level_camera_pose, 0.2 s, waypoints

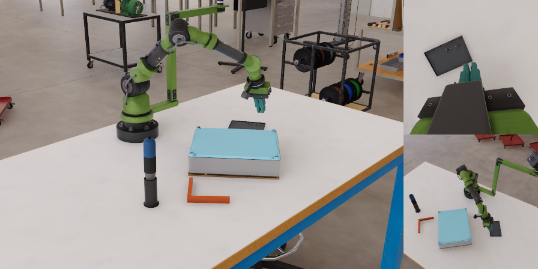R 242 696 1917, 22 93 29, 90 -8 -43, 6. Camera 803, 0 39 92, 100 0 0
R560674729522593529590492457006

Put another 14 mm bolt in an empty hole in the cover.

R560674719513599501591488460004
